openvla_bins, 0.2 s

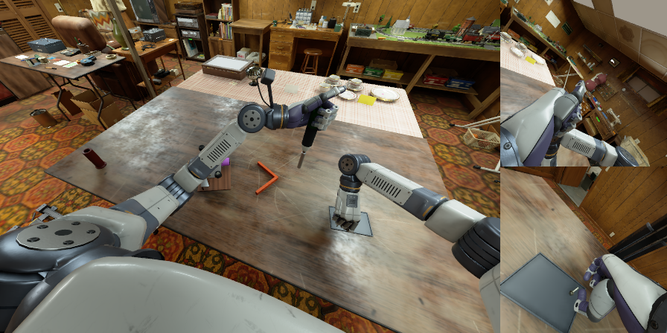R 338 200 638, 0 65 76, -11 76 -65, 9, tips 17 30 106, 18 64 108, 6 43 74, -10 40 66, -21 39 59. L 222 -108 408, 80 48 -35, -60 64 -48, 0, tips 54 -100 78, 23 -37 61, 5 -31 62, -11 -28 58, -28 -41 72. Base. Head 22 49. Camera 655, 0 -65 -76

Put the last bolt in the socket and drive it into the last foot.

125 132 132 128 112 110 23 128 128 128 128 128 128 128 128 128 128 128 128 128 128 128 128 128 128 128 128 128 0 128 128 128 128 128 128 128 128 128 128 128 128 128 128 128 128 128 128 128 128
